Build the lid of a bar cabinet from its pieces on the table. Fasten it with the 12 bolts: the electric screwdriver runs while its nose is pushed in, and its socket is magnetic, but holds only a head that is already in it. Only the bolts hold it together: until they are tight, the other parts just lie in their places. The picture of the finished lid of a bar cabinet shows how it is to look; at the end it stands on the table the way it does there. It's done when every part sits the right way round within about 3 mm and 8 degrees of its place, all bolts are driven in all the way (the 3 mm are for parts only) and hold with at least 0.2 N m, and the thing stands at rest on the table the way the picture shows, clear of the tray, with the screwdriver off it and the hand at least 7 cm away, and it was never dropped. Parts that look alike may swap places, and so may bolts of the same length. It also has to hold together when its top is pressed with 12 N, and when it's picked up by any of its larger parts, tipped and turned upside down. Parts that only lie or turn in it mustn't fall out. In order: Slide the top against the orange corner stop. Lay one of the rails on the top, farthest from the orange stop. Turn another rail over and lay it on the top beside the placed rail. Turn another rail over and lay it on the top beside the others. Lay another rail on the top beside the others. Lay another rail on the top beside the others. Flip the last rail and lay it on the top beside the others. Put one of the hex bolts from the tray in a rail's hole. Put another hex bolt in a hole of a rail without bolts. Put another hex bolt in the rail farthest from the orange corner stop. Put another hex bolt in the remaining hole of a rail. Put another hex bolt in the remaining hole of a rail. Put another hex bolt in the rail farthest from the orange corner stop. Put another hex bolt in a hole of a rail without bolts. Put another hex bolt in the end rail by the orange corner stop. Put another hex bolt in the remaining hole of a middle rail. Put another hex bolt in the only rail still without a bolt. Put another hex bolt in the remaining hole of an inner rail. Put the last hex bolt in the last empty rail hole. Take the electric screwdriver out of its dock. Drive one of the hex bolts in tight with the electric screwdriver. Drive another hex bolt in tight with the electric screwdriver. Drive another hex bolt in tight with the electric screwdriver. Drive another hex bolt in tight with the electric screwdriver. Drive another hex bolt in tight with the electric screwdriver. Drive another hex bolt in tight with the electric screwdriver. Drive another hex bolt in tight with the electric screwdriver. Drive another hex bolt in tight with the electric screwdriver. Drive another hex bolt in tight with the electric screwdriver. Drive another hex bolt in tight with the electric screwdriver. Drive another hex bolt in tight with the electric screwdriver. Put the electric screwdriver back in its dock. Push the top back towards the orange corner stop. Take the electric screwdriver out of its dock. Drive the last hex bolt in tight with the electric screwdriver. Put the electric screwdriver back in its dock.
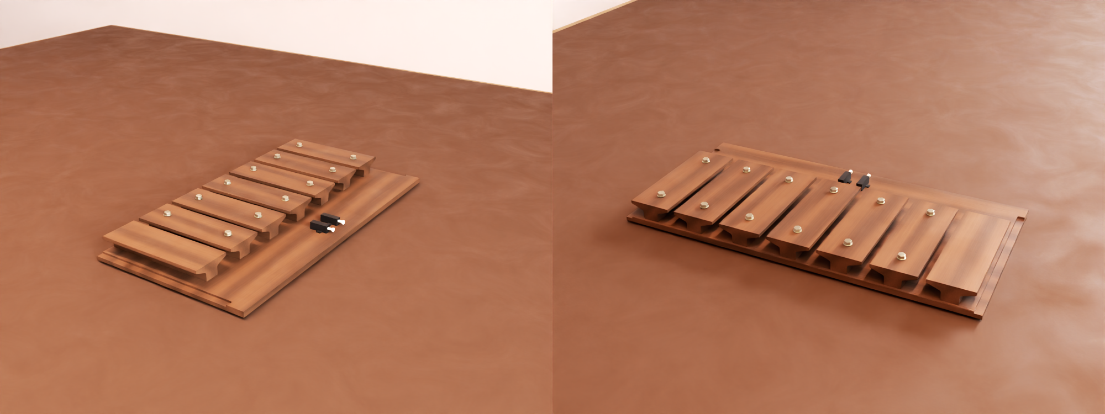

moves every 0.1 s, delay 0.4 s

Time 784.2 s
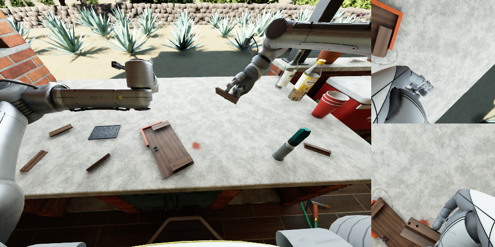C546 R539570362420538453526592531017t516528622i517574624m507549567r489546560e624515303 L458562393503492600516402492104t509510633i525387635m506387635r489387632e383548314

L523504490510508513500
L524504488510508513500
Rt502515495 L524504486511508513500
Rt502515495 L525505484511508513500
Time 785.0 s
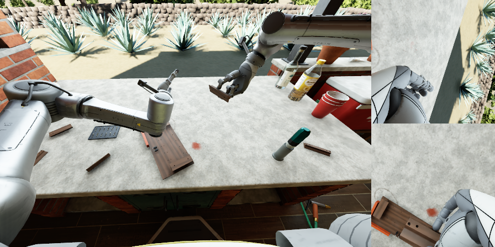C546 R531566360414534462531594515017t516528623i517574624m507549567r489546560e622512304 L479565386533473590546421459104t509510633i525387635m506387635r489387632e394551322

Rt502515495 L523503478513507512500
Rt502515495 L523504478513507512500
Rt502515496 L523504477512508512500
Rt502515496 L522504476512508512500
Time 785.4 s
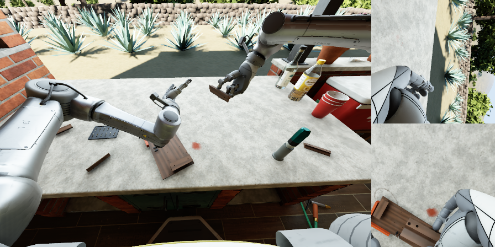C546 R531566360414534462531594515017t516528622i517574624m507549567r489546560e622512304 L493567376551466579555443439104t509510633i525387635m506387635r489387632e402552325

Rt502515496 L522504474513508511500
Rt502515495 L523503474513507511500
Rt502515495 L523503476513507511500
Rt502515495 L523502481511506509500
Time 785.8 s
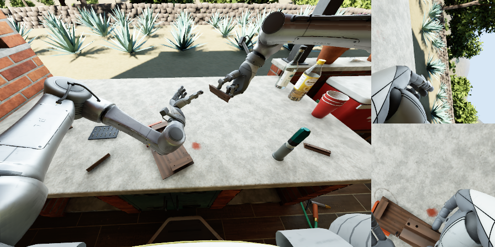C546 R531566360414534462531594515017t516528622i518574624m507549567r489546560e622512304 L504568366566463565556466424104t509510633i525387635m506387635r489387632e409553328

L524498489508505506500e522493505
Re497499502 L522495497505503504500
L515494502
L508494503
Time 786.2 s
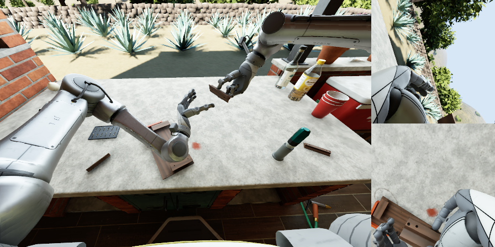C546 R531566360414534462531594515017t516528623i518574624m507549567r489546560e622512304 L515570355579464550551491414104t509510633i525387635m506387635r489387632e418552330

hold
hold
hold
hold
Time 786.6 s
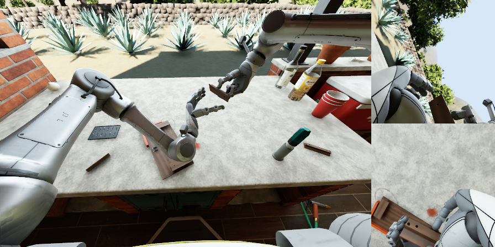C546 R531566360414534462531594515017t516528622i518574624m507549567r489546560e621511304 L523569354582465546548499412104t509510633i525387635m506387635r489387632e427549332

hold
Lr500501500
Li501500500r499520500
Lr499554485
Lr500563457
Lr501540447
Lr502513459
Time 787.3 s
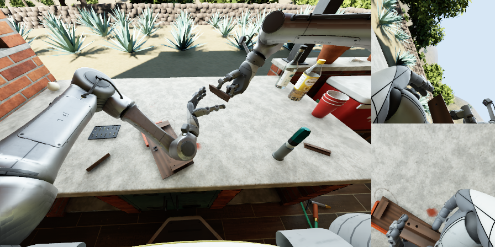C546 R531566360414534462531594515017t516528622i518574624m507549567r489546560e621511304 L524568355582466546548499412104t509510633i525387635m506387635r489387632e427549332

hold
hold
hold
hold
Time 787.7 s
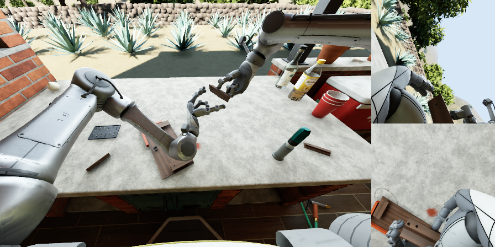C546 R531566360414534462531594515017t516528622i518574624m507549567r489546560e621511304 L524568355582466546548499412104t509510633i525387635m506387635r488455590e427549332

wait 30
L501498499
L502497500500498500500
L504497501500496501500
L507496502500494501500
L509495504500494500500
